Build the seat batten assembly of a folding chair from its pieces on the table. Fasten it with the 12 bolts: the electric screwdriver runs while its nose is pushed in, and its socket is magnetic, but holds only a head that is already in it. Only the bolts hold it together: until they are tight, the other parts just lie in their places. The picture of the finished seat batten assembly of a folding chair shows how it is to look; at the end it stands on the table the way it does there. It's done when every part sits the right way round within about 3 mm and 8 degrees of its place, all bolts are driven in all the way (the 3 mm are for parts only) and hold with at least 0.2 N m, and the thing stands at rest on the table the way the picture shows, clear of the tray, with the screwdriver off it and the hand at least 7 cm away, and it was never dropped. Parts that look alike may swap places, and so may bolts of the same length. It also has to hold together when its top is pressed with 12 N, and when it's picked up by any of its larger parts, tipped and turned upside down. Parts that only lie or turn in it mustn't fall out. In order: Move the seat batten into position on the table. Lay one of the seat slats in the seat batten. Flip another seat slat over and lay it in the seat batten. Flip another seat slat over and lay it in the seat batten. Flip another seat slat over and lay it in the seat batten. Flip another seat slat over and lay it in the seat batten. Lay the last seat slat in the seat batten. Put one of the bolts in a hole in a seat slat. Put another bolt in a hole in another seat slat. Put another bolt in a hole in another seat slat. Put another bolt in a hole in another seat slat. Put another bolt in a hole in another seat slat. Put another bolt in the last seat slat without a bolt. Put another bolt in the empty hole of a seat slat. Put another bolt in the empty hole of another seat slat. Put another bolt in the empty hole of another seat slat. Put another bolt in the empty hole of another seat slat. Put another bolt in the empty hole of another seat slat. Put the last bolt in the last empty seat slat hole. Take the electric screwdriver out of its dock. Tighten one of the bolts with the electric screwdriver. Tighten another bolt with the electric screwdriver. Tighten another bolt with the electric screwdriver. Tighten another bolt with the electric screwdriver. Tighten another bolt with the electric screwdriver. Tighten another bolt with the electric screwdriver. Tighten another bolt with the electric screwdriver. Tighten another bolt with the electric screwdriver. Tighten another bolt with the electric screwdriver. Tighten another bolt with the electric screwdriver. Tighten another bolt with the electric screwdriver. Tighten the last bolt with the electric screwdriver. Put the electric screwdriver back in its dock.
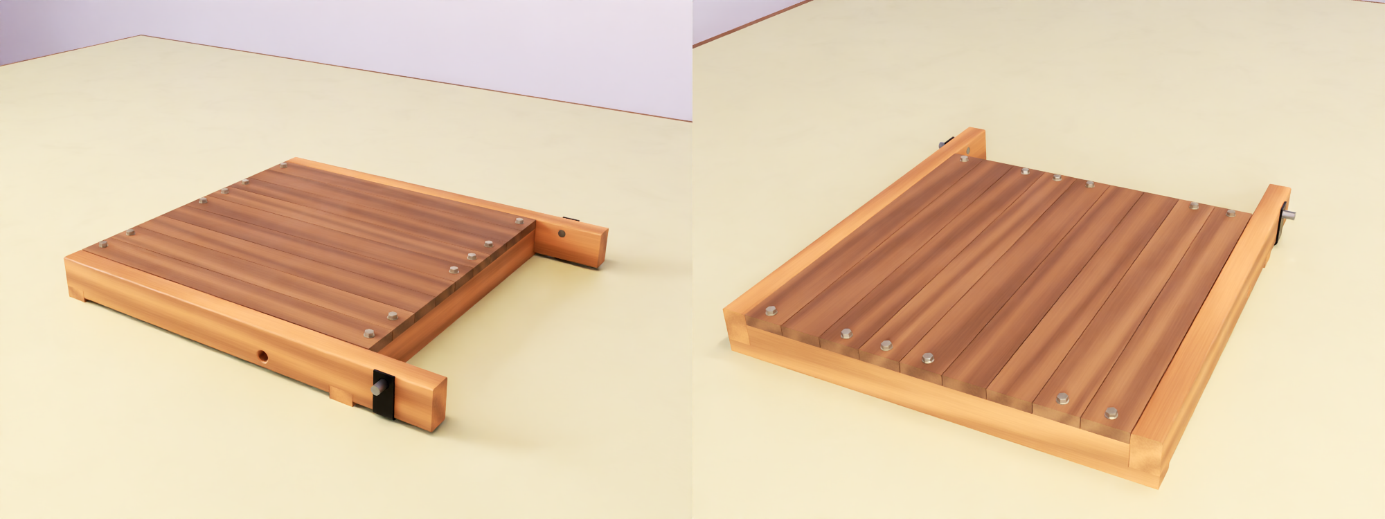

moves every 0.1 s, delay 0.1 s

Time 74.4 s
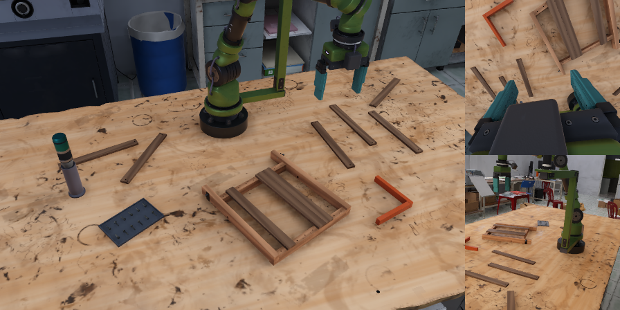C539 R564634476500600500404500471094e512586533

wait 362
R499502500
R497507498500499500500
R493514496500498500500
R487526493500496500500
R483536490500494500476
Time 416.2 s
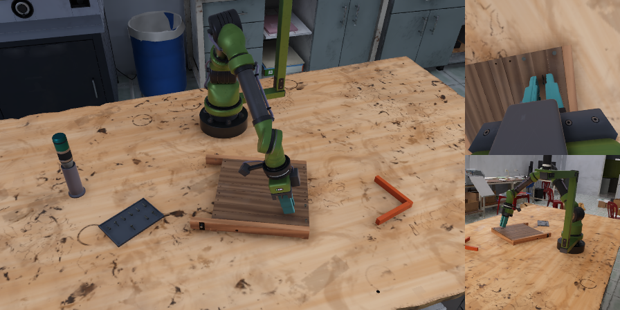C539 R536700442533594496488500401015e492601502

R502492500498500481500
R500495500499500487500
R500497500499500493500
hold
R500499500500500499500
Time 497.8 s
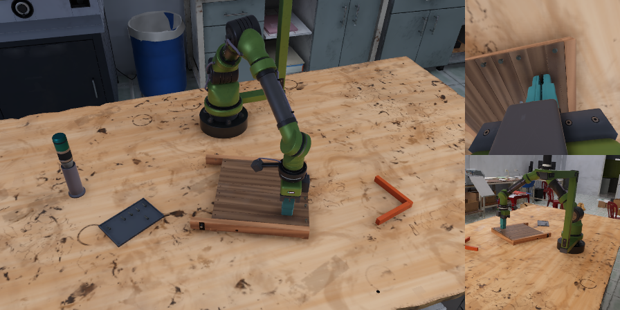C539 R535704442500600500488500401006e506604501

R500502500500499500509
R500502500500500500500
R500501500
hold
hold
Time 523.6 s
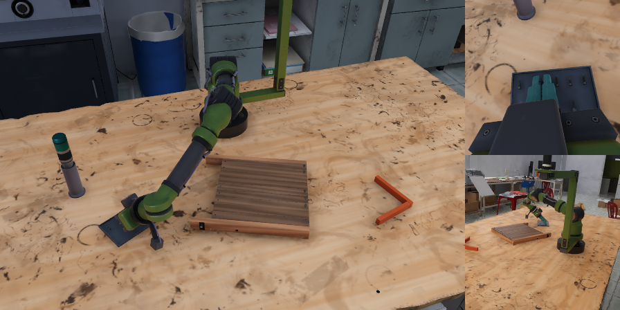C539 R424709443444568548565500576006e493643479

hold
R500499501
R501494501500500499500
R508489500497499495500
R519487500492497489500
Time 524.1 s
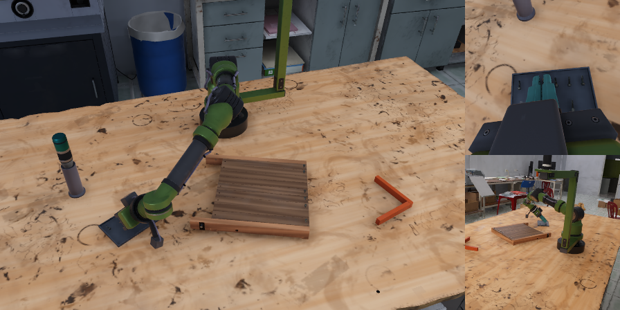C539 R425707444445569548565500576006e494643479

R528490499487495484500
R533493499485494481500
R535495498485493479500
R535496498486493478500
R534497499486493477500
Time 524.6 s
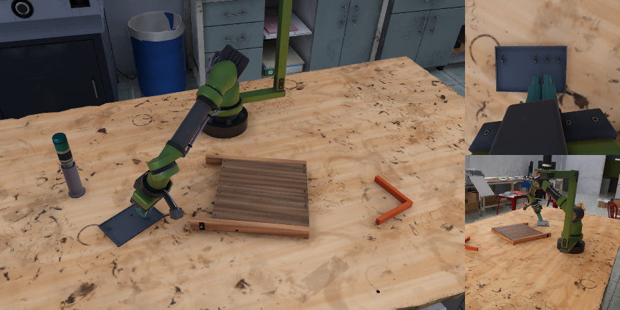C539 R441703443468592522556500583006e498619488

R534497499487493477500
R534496499488494477500
R534496499488494476500
R535495500488493476500
R536494500489493476500
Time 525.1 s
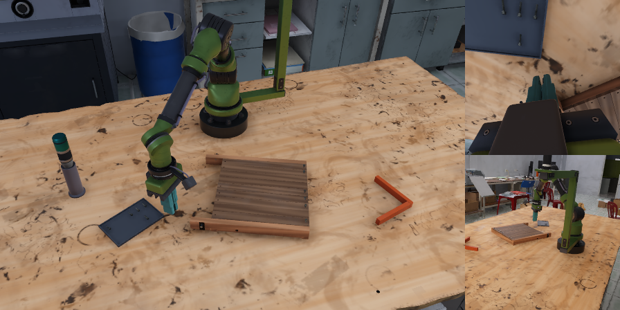C539 R460701442509600496545499589006e488603500

R536495501490493476500
R536496502491494477500
R532497502492495480500
R526498501494496484500
R517502501497497490500
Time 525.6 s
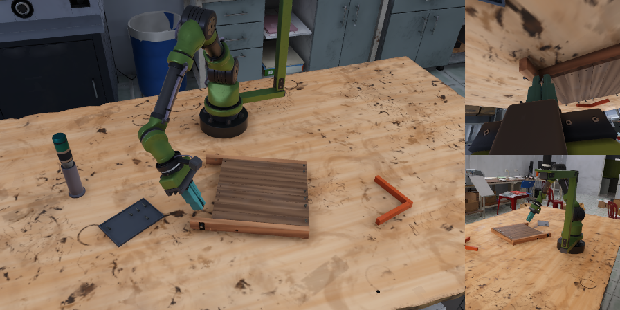C539 R478699443548586483534500594006e478600506

R508506501499498495500
R502505500
R500502500
hold
hold
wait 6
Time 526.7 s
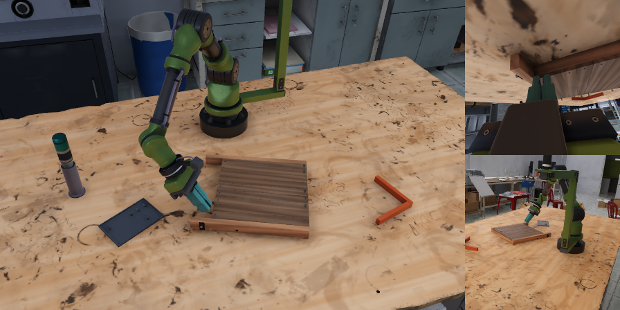C539 R482701443554582482532499595006e475601505

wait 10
R503501498
R508501496
R509502495
R507503496
R504503497
R502501499
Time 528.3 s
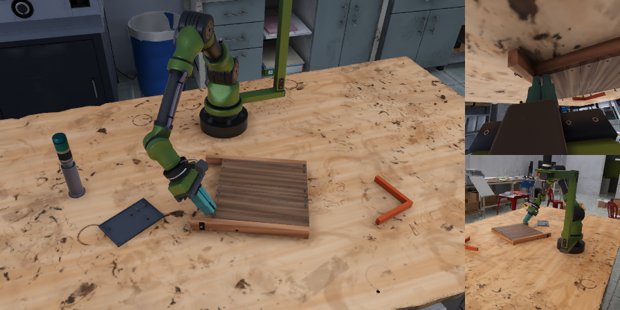C539 R485701441554582482532499595006e476602504

hold
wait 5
R500501500
R500502500
R500503500
R500503500
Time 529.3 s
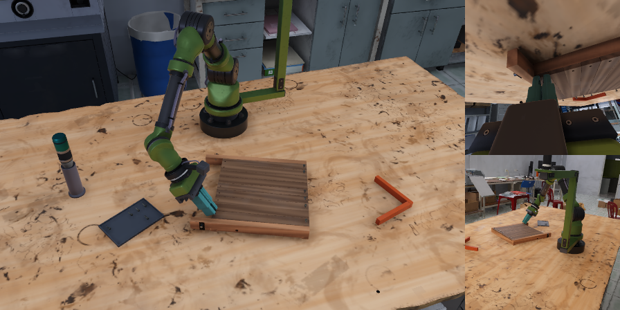C539 R485702441554582482532499595006e476602503

R500502500
R500502500
hold
hold
R500501500
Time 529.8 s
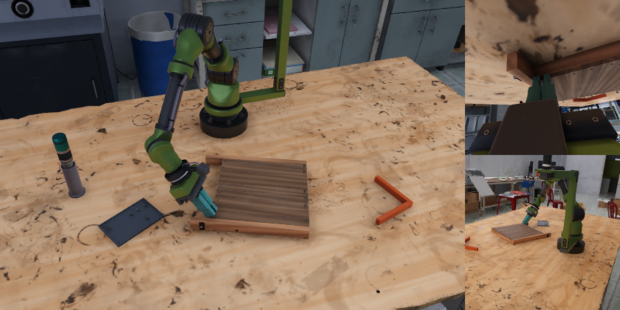C539 R485703441554582482532499595006e476603503

hold
R500502500
hold
hold
hold
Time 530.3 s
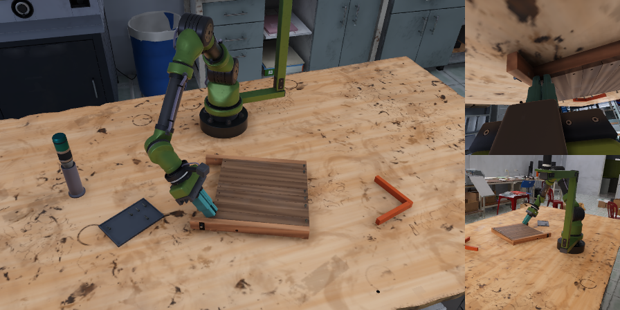C539 R485704441555582482532499595006e476603503

hold
hold
Re505501498
R500502500500500500514
R500502500500500500504
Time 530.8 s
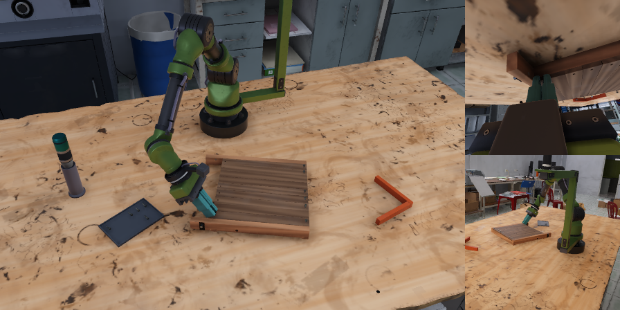C539 R485704441555582482532499595006e477603502

hold
hold
hold
R500500500
R499497500
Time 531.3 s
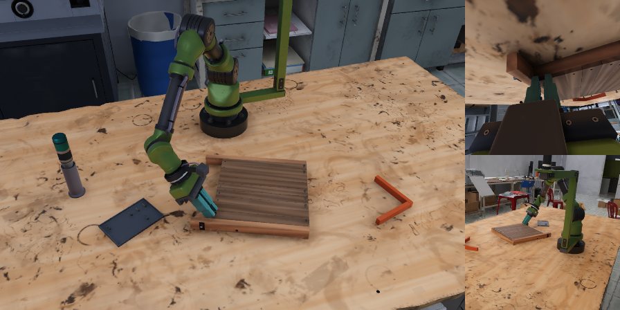C539 R485703441555582483532499595010e477603502

R499494500
R498492500
hold
hold
hold
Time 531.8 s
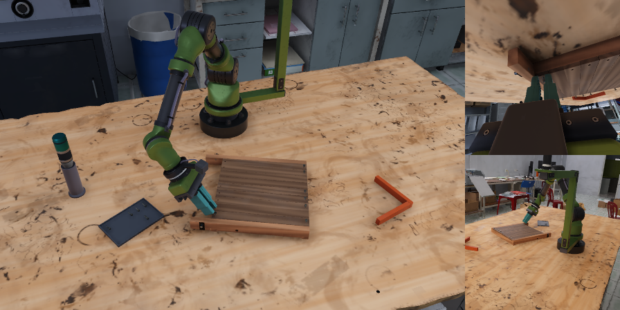C539 R485701441555582482532499595010e477602503

R500500500
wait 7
R499499500
R497495500500501501500
R491493501501501504500
R480495502504503510500
R469497502507506517505
R462500503509508521500
